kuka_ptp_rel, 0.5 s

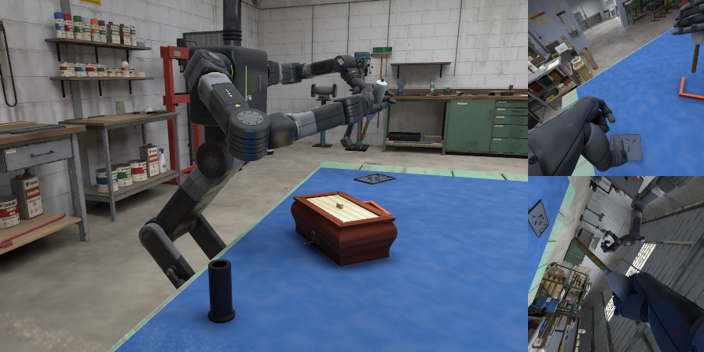R joints 56 40 -61 104 -33 18 26, 519 17 324, 80 60 -6, -56 78 28, 0, tips 18 64 117, 21 80 126, 5 44 122, -12 60 120, -28 86 110. L joints 94 91 -86 121 92 -57 26, 395 333 276, -4 -25 -97, -98 18 0, 16, tips 17 -25 107, 17 -69 107, 6 -43 74, -10 -40 66, -22 -39 59. Torso joints 306. Base. Camera 597 -1252 401, -35 91 -24, 93 36 -1

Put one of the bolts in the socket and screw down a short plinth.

L: PTP_REL {A1 -3.90, A2 0.90, A3 -2.79, A4 -3.64, A5 0.10, A6 6.24, A7 -3.85}
L: GRIP(7.4)
L: SET_thumb({thumb_x 1.0, thumb_y -5.0, thumb_z 0.0})
L: SET_index({index_x 0.9, index_y 8.1, index_z 1.1})
